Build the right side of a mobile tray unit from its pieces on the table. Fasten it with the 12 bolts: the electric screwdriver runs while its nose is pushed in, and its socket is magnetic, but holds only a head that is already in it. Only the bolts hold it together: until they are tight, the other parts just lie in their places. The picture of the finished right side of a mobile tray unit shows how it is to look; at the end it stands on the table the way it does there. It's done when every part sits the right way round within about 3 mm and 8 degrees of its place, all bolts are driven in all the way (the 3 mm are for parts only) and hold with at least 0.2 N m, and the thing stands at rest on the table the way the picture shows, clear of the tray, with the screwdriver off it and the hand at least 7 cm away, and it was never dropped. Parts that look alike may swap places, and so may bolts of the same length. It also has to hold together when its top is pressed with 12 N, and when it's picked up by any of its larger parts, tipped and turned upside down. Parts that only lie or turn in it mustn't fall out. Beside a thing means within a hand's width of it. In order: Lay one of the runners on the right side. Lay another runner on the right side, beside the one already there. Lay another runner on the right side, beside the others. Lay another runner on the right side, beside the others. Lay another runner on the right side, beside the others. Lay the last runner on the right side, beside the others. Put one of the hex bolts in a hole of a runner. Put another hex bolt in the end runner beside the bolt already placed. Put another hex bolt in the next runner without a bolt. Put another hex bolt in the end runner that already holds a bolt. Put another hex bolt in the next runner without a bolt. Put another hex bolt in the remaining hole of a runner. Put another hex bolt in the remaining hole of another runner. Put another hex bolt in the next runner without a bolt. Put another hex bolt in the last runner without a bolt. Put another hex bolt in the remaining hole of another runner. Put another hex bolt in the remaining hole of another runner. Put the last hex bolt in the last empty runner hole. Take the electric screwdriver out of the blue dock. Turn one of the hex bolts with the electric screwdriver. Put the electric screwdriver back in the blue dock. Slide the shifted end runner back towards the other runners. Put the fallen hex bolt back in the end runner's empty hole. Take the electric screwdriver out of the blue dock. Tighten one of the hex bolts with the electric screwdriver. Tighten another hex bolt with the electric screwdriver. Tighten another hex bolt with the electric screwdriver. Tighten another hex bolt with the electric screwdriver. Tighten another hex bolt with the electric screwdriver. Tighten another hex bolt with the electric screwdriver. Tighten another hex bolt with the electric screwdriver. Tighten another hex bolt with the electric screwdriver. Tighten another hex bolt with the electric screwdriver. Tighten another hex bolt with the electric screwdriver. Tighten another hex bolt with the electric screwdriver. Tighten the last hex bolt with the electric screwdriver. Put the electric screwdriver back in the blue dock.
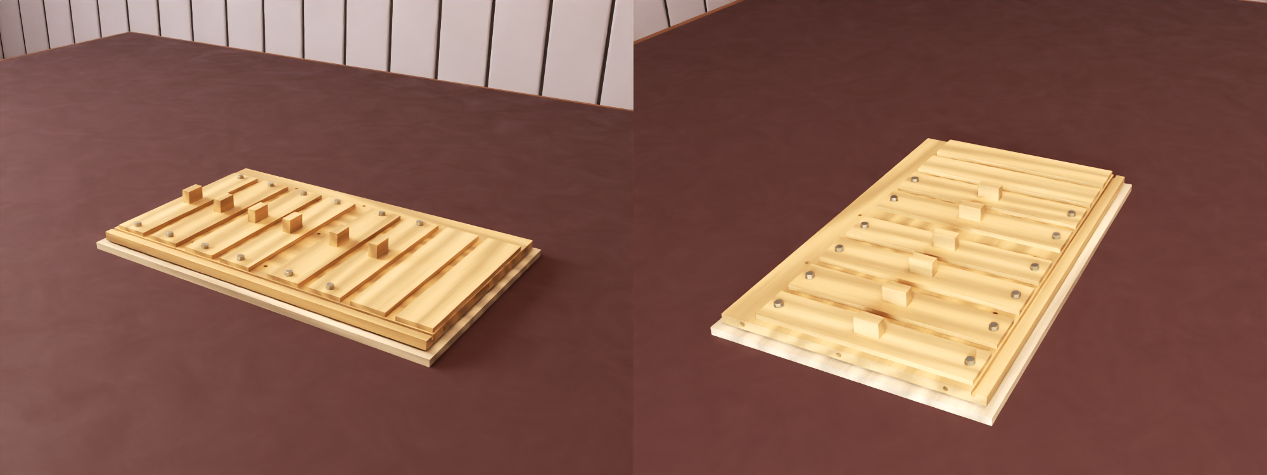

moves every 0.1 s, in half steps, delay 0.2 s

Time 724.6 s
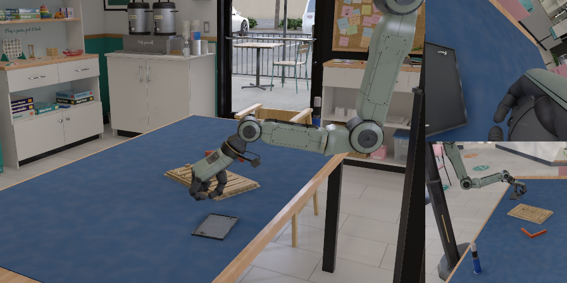C517 R493651592491597522407500463000t522543629i525570630m508552589r487549579e611599591

R487514417479474488500
R487516417479474488500
R487516426481476487500
R487512440483480488500
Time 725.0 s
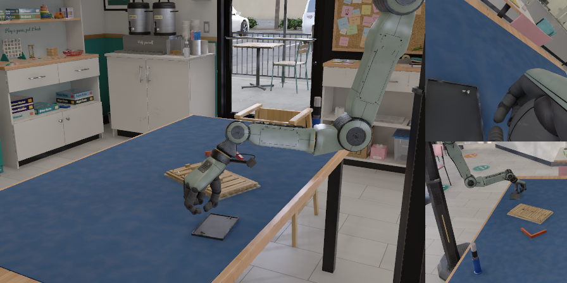C517 R490654573497600505417500445000t522543629i525570630m508552589r487549579e602597590

R489508454489486492500
R492506470493490495500
R496502487
hold
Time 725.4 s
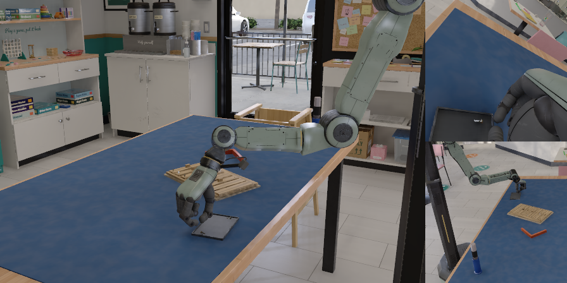C517 R488657560504600496425500434000t522543629i525570630m508552589r487549579e592594589

hold
hold
hold
hold
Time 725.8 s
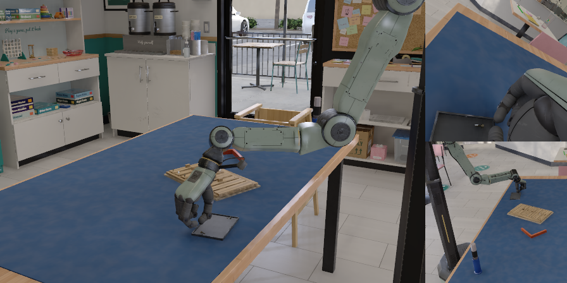C517 R487657559505600494426500433000t522543629i525570630m508552589r487549579e590593589

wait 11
R503502496
R507508492
R512514488500498500500
R513518489
R513518494
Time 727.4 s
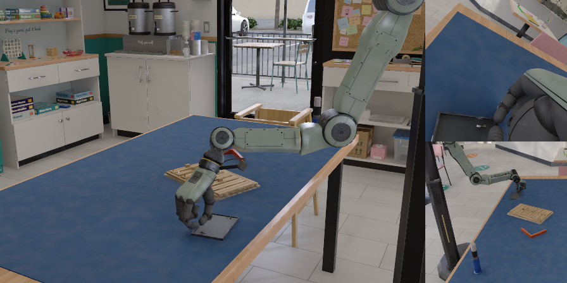C517 R488657558505600494426500433000t522543629i525570630m508552589r487549579e590594589

R512510503
R511504510
R512500512
R510496511
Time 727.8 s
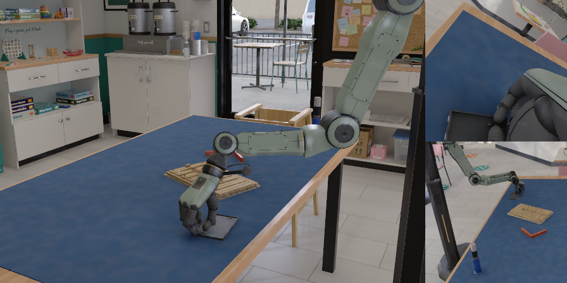C517 R491661557505600494426500432000t522543629i525570630m508552589r487549579e593594589

R506486508497502499500
R503482505495508498500
R496486506489518496500
R493492508484524494500
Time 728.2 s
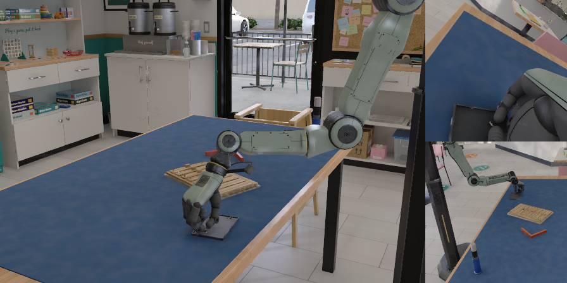C517 R493659559505600493426499433000t522543629i525570630m508552589r487549579e595595589

R493496508482526495500
R493498508484526494500
R495496507487524495500
R496498506490518498500
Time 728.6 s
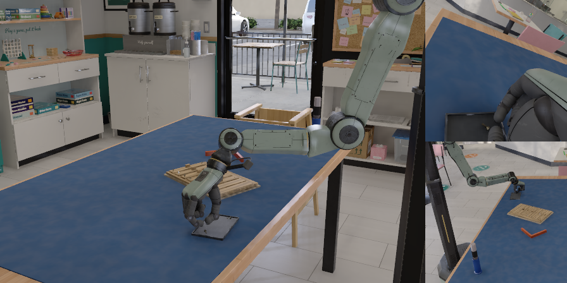C517 R492657561506598482416495446000t522543629i525570630m508552589r487549579e597596590

hold
R500500500
R500500500500500500500
R500500500
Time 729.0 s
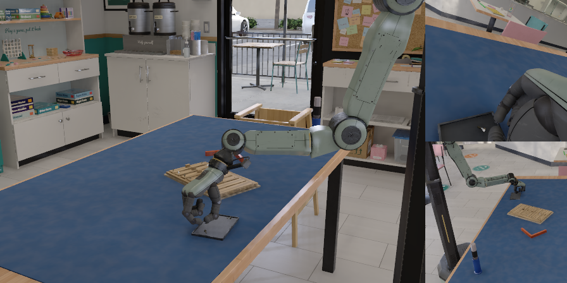C517 R491657562505596474409493458000t522543629i525570630m508552589r487549579e599596591

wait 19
R503504496500502500500
R505508493500506500500
R506512488500510500500
R507516486500510500500
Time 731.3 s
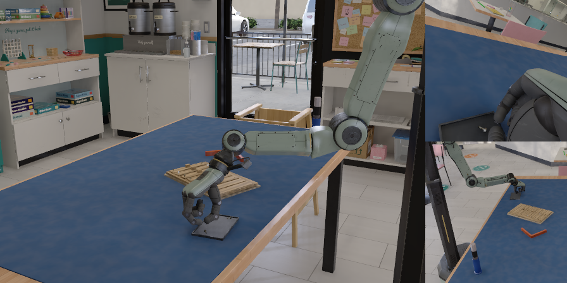C517 R491657561505596474409493459000t522543629i525570630m508552589r487549579e599596591

R506518490500508500500
R505516496
R501510497500502500500
R500506500
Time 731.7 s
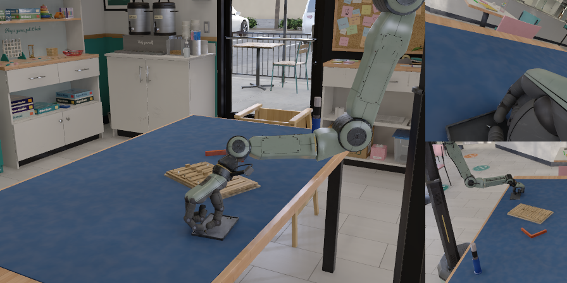C517 R492661559503596473406494465000t522543629i525570630m508552589r487549579e602597590

hold
R502502499
hold
hold
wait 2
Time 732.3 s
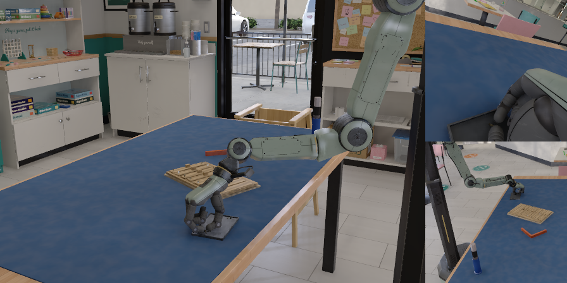C517 R492662559503596473406494466000t522544628i525570630m508552589r487549579e602597590

hold
Rt500501500
Rt500504500i500496500
hold
Rt500504500i500496500
Rt500499500i500501500
Rt500500499i500499499m500500499r500500499
Rm500500497r500500497
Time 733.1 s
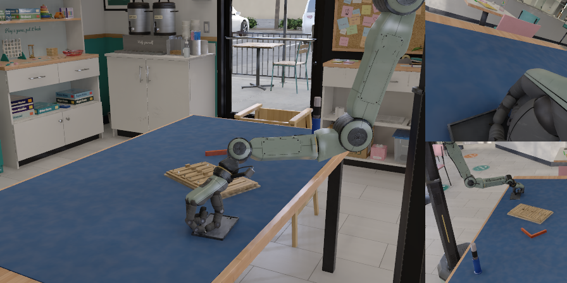C517 R492662559503596473406494466000t522547629i525567631m508552589r487549579e603597590

Rt500501500
R500498500m500500497r500500497
R500496500m500500498
R498494501
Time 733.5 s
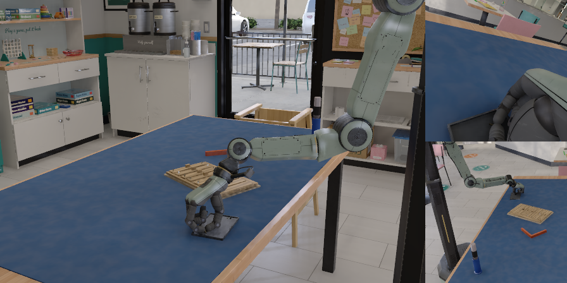C517 R492662558503596473406494466000t522546628i525567630m508552586r487549577e603597590

R498492501m500500499
R500488500
R500486500
R500486500
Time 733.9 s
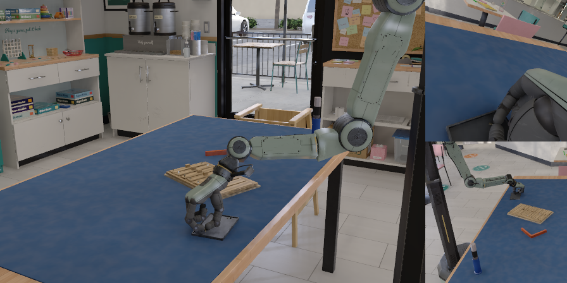C517 R492660559503596473406494466000t522546628i525567630m508553584r487549575e603597590

R500488500
hold
hold
hold
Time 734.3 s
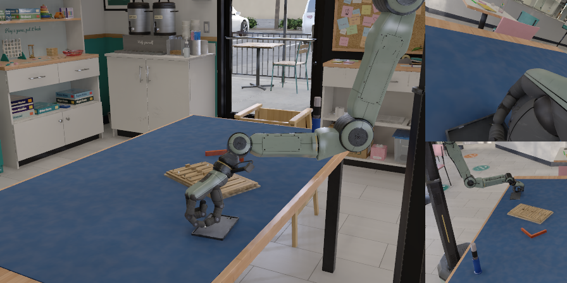C517 R492657559503596473406493466000t522546628i525567630m508553584r487549575e603597590

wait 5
R501498506503500501500
R503494516505498502500
R506490535511498504500
R509484556519496507500
R513480574524494508500
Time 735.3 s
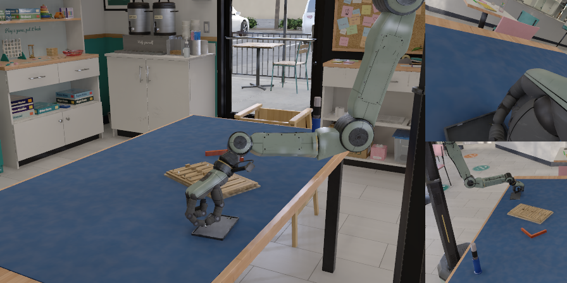C517 R492657560503597475406494465000t522546628i525567630m508553584r487549575e604598590

R517478587528494511500
R519480595530494512500
R520486597532494511500
R518490598532494511500
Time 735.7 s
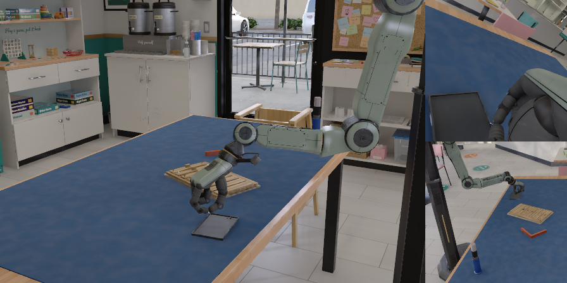C517 R495653576496600492408494461000t522546628i525567630m508553584r487549575e609599591

R518494598533492513500
R517494596533492513500
R517494596531494514500
R517494596532494516500
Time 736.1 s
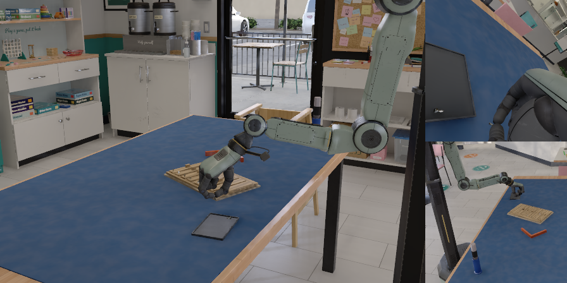C517 R500651598487598515411495455000t522546628i525567630m508553584r487549575e617600592

R518494598532492516500
R518494602532492516500
R518496602530494517500
R520500601530494517500
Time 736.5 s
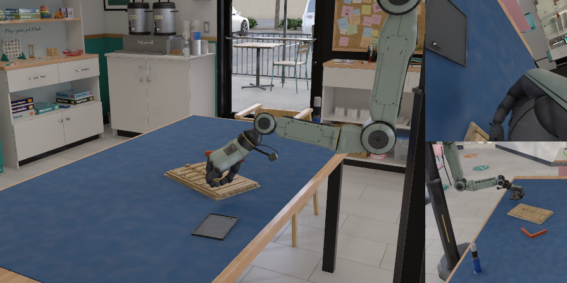C517 R504649621475590536414497449000t522546628i525567630m508553584r487549575e623600592

R520500601531494518500
R519504595528494517500
R517508587527494514500
R516510581525494515500
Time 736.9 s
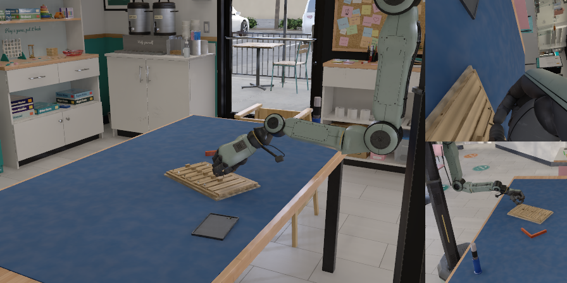C517 R508648644461576553418498443000t522546628i525567630m508553584r487549575e627600590

R514516571519496513500
R512520558516496510500
R507522539512498507500
R505522520
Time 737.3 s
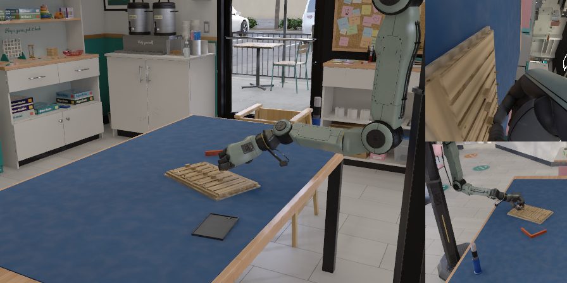C517 R511650662451561562421499439000t522546628i525567630m508552584r487549575e625600592

R503514507503500501500
R501508502
hold
hold
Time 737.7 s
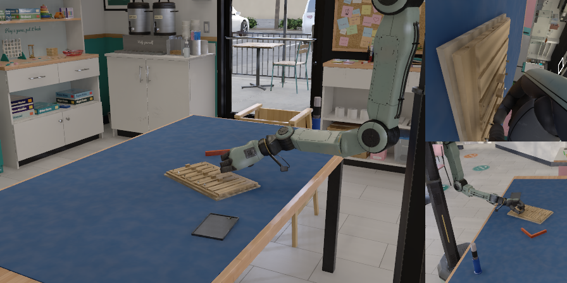C517 R513654668448555565422499438000t522546628i525567630m508552584r487549575e624600593

hold
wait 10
R502502499
R502504499
R502504499
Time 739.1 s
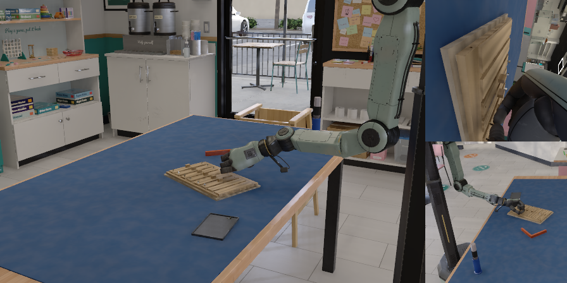C517 R512655668448555565422500438000t522546628i525567630m508552584r487549575e624600594

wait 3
R500500500
hold
hold
R500500500
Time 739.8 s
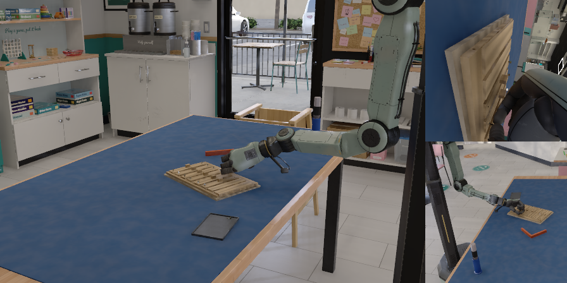C517 R513655668448555565422500438000t522546628i525567630m508552584r487549575e624600593

hold
hold
hold
hold
R498500501
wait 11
R500502500
R500504500
R500504500
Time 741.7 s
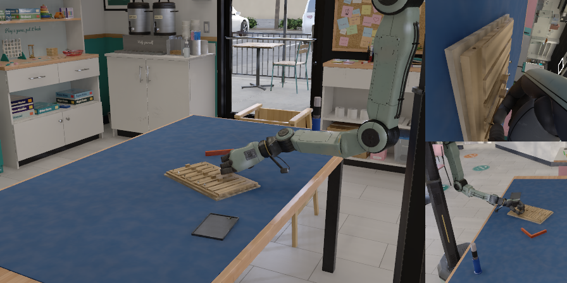C517 R513655668448555565422500438000t522546628i525567630m508552584r487549575e624600594

R500504500
hold
Ri500499500
hold
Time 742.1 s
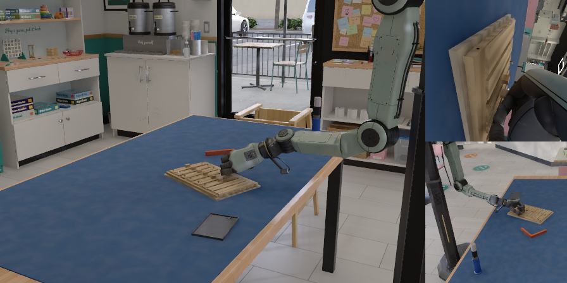C517 R513656668448555565422500438000t522547628i525566630m508552584r487549575e623600594

hold
Ri500499500
R500496500
R500490500
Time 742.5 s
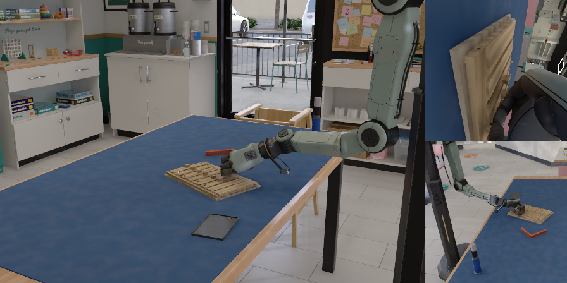C517 R513656668448555565422500438000t522547628i525566630m508552584r487549575e623600594

R500490500
Rt500501500
Ri500499500r500501499
hold
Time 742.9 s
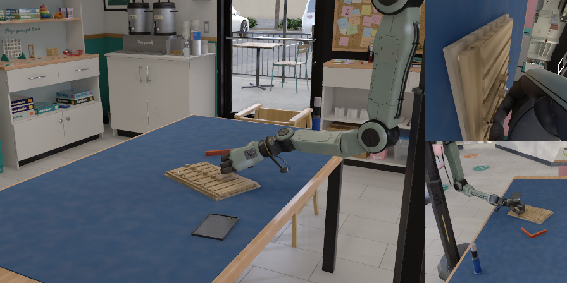C517 R513655668448555565422500438000t522547628i525565630m508552584r487549575e624600594

hold
hold
Rt500501499
Ri500499499
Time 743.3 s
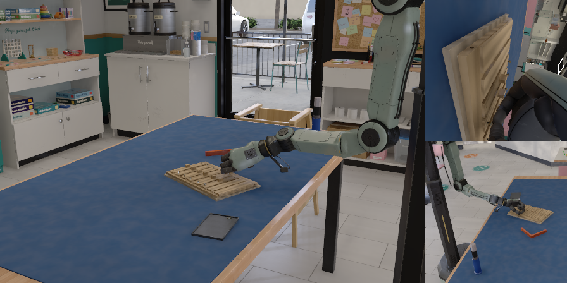C517 R513655668448555565422500438000t522547628i525565630m508552584r487550574e624600594

Rt500501500
hold
hold
R500498500i500499500
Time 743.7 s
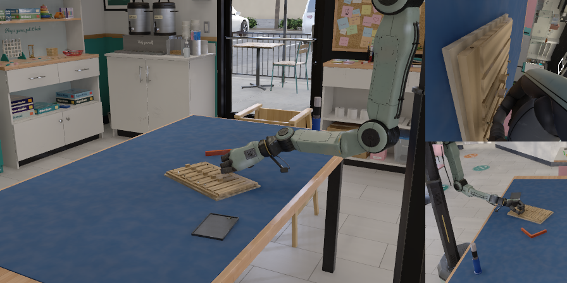C517 R513655668448555565422500438000t522548628i525565630m508552584r487550574e624600594

hold
hold
Rt500501500
hold
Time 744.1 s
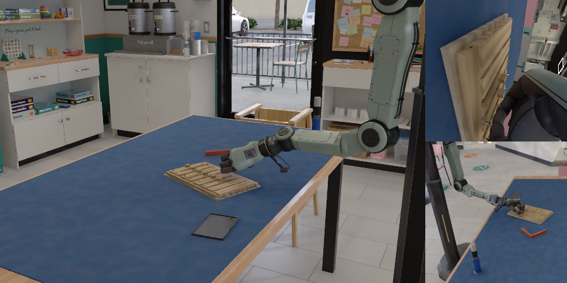C517 R512655668448555565422500438000t522548628i525564630m508552584r487550574e624600594

hold
hold
Rt500498500i500502500m500500502r500499502
Rt500495500i499505500m500500504r500499504
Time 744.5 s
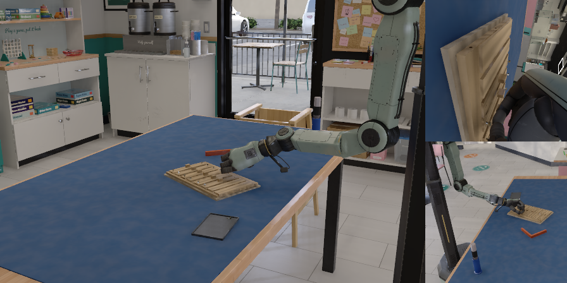C517 R513655668448555565422500438000t522549628i525564630m508553584r487550574e624600594

Rt500495500i499505500m500500505r500499505
Rt500496500
hold
hold
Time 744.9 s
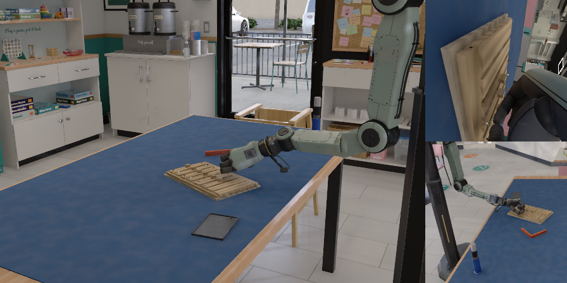C517 R513655668448555565422500438000t522545628i524568630m508552588r487549578e624600594

R500496500
R501490497
R503484496
R503482496
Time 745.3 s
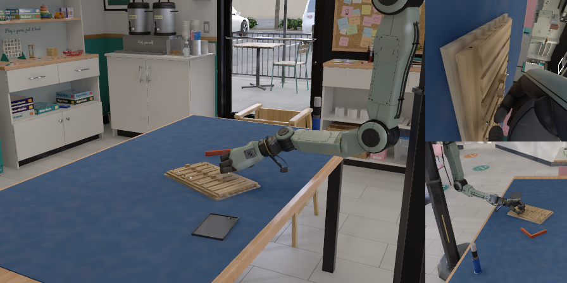C517 R512654668448555565422500438000t522543628i524569630m508552590r487548580e624600594

R503480496
R503482496
hold
R500498500
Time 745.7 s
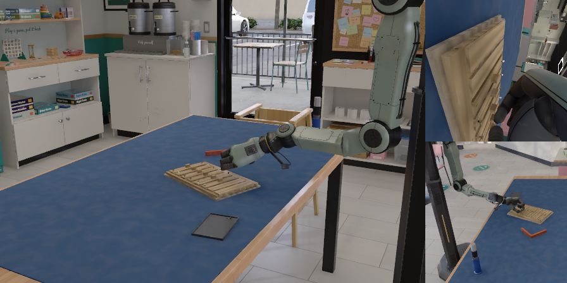C517 R513650667448555565422500438000t522543628i524569630m508552590r487548580e625600592

hold
hold
hold
hold
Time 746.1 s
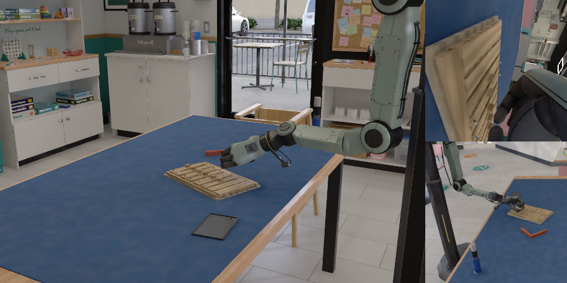C517 R513649667448555565422500438000t522543628i524569630m508552590r487548580e625600592

hold
hold
hold
hold
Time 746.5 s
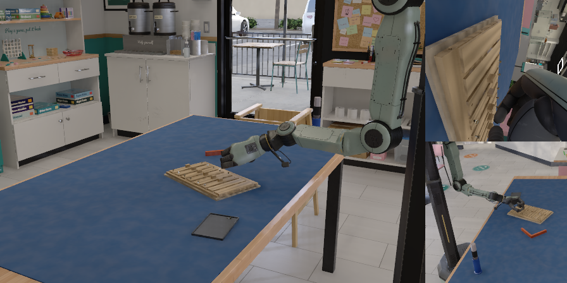C517 R513649667448555565422500438000t522543628i524569630m508552590r487548580e625600592

hold
hold
hold
hold
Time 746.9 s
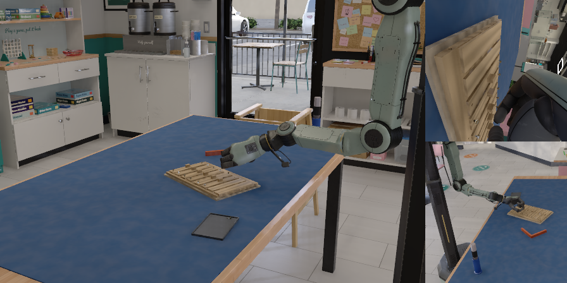C517 R513649667448555565422500438000t522543628i524569630m508552590r487548580e625600592

hold
hold
hold
hold
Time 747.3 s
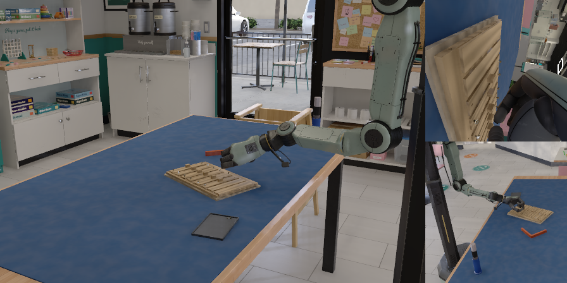C517 R513649667448555565422500438000t522543628i524569630m508552590r487548580e625600592

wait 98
R499500498
R499500489496500497500
R500500476492500493500
R499500456489500490500
R497502437482500486500
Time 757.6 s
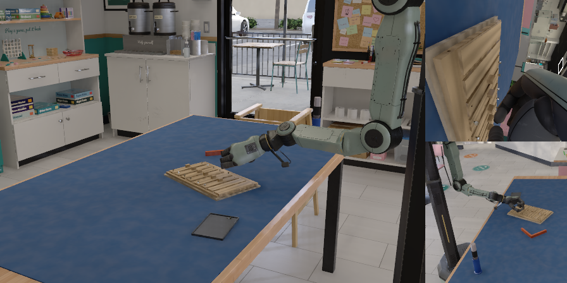C517 R513649666448556564422499438000t522543628i524569630m508552590r487548580e625600592

R495506420478500482500
R494506410474500479500
R494504408472502478500
R493504410472502478500
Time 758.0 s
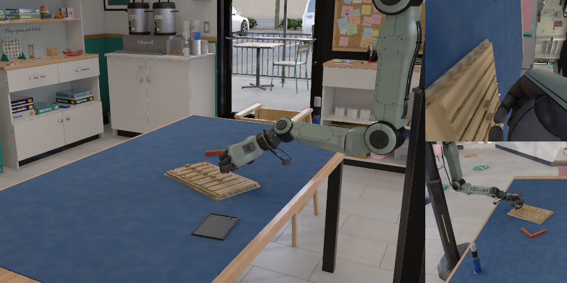C517 R513650652455569557422500438000t522543628i524569630m508552590r487548580e628600590

R492506409472500478500
R491508407472500478500
R490508409470500479500
R491510411470500479500
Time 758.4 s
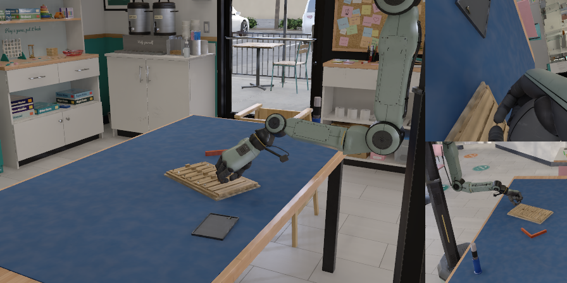C517 R511652631469586541421500439000t522543628i524569630m508552590r487548580e627600590

R491510411470500479500
R492510409470500479500
R492510409470502479500
R491512411473502480500
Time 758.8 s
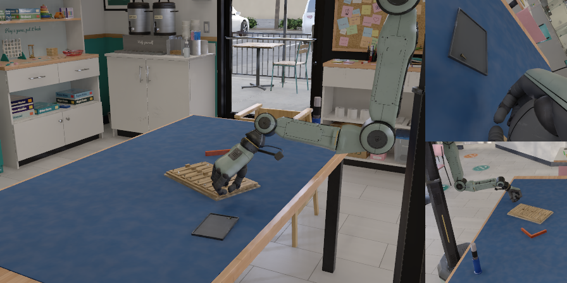C517 R510654611484596522420500440000t522543628i524569630m508552590r487548580e622600592

R492508422474500483500
R497506437478500486500
R499504456484500490500
R500500473488500494500
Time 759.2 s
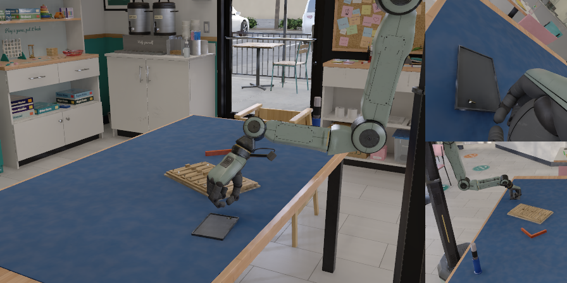C517 R508657591499600502419500441000t522543628i524569630m508552590r487548580e615599593

R498500487
R498500496497500499500
hold
hold
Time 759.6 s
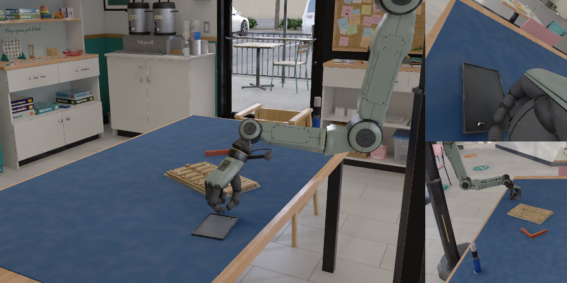C517 R508657584504600494419500441000t522543628i524569630m508552590r487548580e612599593

hold
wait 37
R505502496
R512506488500498500500
R516512481
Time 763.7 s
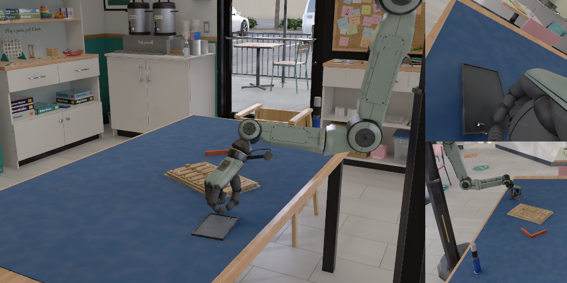C517 R508657584504600493419500441000t522543628i524569630m508552590r487548580e612599593

R516514479500498500500
R509514482
R498510487
R490506489
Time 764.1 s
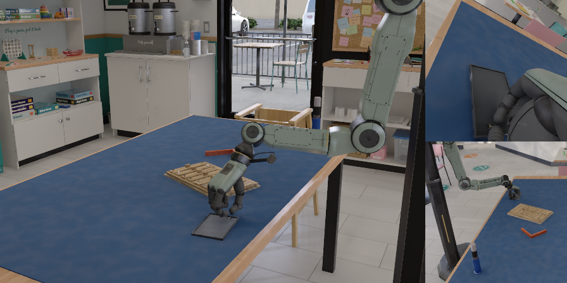C517 R511659580505600494420500440000t522543628i524569630m508552590r487548580e615600592

R486502489
R486498489
R487496491
R490490494500502500500
